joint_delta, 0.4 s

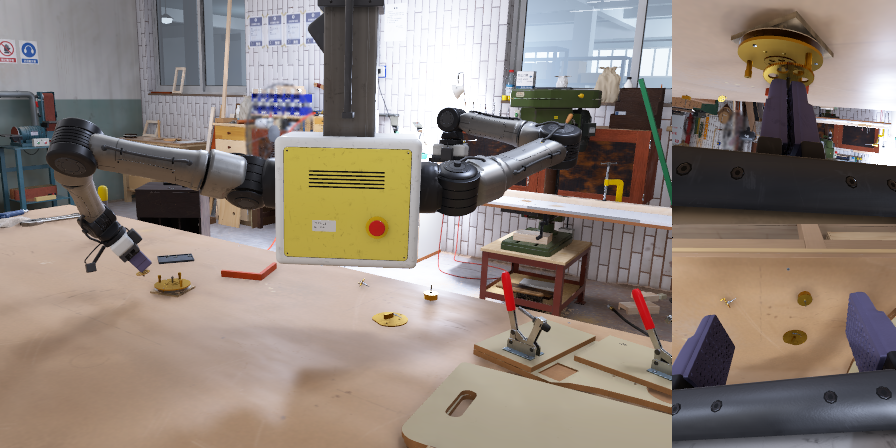R joints 109 53 -93 108 109 -99 77, 468 -261 308, -8 3 -100, -34 -94 0, 93. L joints 53 117 -95 106 150 -49 -109, 217 579 87, 32 -54 -78, 86 51 0, 2. Torso joints 252. Base. Camera -1278 -87 557, 97 9 -22, 9 -100 1

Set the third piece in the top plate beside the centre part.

L489492519548479544541503 B500500500
